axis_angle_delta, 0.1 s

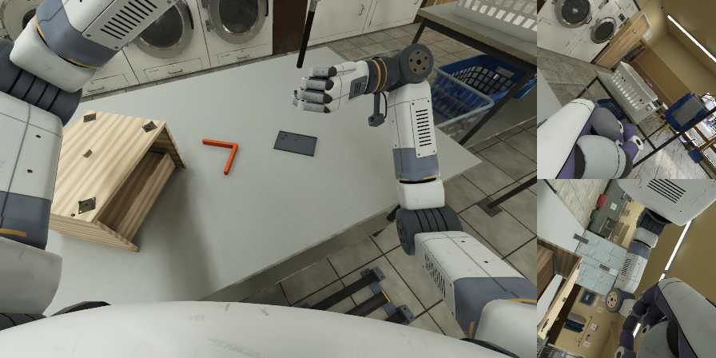R 518 -7 331, 29 94 -16, -94 31 13, 0, tips 18 40 105, 19 53 107, 7 44 64, -10 42 57, -22 41 52. L 523 -104 556, -8 -99 -11, -100 8 1, 0, tips 35 -66 101, 20 -40 66, 5 -39 66, -9 -34 62, -22 -32 59. Base. Camera 123 6 585, 58 5 -81, 9 -100 0

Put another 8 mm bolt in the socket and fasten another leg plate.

right position: -0.4 0.0 0.7; rotation: 0.57 -0.64 0.51 2.9; thumb: 0.0 0.3 -0.2; index: 0.1 -0.4 -0.2; ring: 0.0 0.0 0.0; little: 0.0 0.0 0.0
left position: -0.3 -0.3 -0.5; rotation: 0.70 0.06 0.71 0.7; thumb: 0.0 -0.1 0.0; index: 0.1 -0.7 -0.9; middle: 0.0 -0.7 -1.0; ring: 0.0 -1.0 -0.8; little: -0.1 -1.0 -1.2
base: 0.0 0.0 0.0
